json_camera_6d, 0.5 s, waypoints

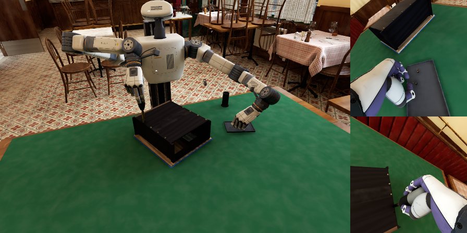R -148 -80 906, 9 81 57, 4 57 -82, 24, tips 15 24 124, 23 61 125, 7 65 125, -11 44 56, -22 41 51. L 342 57 1085, -1 74 67, 95 -20 23, 5, tips 18 -33 106, 18 -62 108, 6 -44 74, -10 -40 66, -21 -39 60. Base. Camera 1441, -4 -83 -55
{"right": {"position": [-0.148, -0.080, 0.906], "rotation": [0.995, -0.095, -0.019, 0.039, 0.574, -0.818], "gripper": 0.024, "thumb": [0.015, 0.024, 0.124], "index": [0.023, 0.061, 0.125], "middle": [0.007, 0.065, 0.125], "ring": [-0.011, 0.044, 0.056], "little": [-0.022, 0.041, 0.051]}, "left": {"position": [0.342, 0.057, 1.085], "rotation": [-0.310, -0.637, 0.706, 0.951, -0.204, 0.234], "gripper": 0.005, "thumb": [0.018, -0.033, 0.106], "index": [0.018, -0.062, 0.108], "middle": [0.006, -0.044, 0.074], "ring": [-0.010, -0.040, 0.066], "little": [-0.021, -0.039, 0.060]}, "base": [0.000, 0.000, 0.000]}

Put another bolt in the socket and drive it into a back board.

{"right": {"position": [-0.148, -0.075, 0.908], "rotation": [0.995, -0.101, -0.016, 0.046, 0.580, -0.814], "gripper": 0.010, "thumb": [0.019, 0.054, 0.113], "index": [0.021, 0.049, 0.121], "middle": [0.006, 0.050, 0.119], "ring": [-0.011, 0.044, 0.055], "little": [-0.021, 0.040, 0.052]}, "left": {"position": [0.342, 0.057, 1.085], "rotation": [-0.310, -0.638, 0.705, 0.951, -0.204, 0.234], "gripper": 0.005, "thumb": [0.018, -0.033, 0.106], "index": [0.018, -0.061, 0.107], "middle": [0.006, -0.044, 0.074], "ring": [-0.010, -0.040, 0.066], "little": [-0.021, -0.040, 0.059]}, "base": [0.000, 0.000, 0.000]}
